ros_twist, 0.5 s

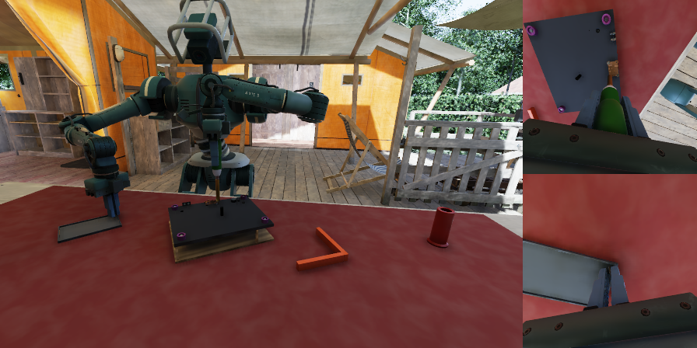R 434 -194 19, 0 0 -100, -96 29 0, 6. L 390 133 194, 0 1 -100, -98 -18 0, 34. Base. Camera 1069 346 370, -95 -11 -30, -12 99 2

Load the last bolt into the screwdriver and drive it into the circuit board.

right_twist: {linear: {x: 0.011, y: 0.001, z: 0.005}, angular: {x: 0.00, y: 0.00, z: 0.00}}
right_gripper: {position: 0.007}
left_twist: {linear: {x: 0.000, y: 0.000, z: 0.000}, angular: {x: 0.00, y: 0.00, z: 0.00}}
left_gripper: {position: 0.000}
cmd_vel: {linear: {x: 0.000, y: 0.000}, angular: {z: 0.000}}
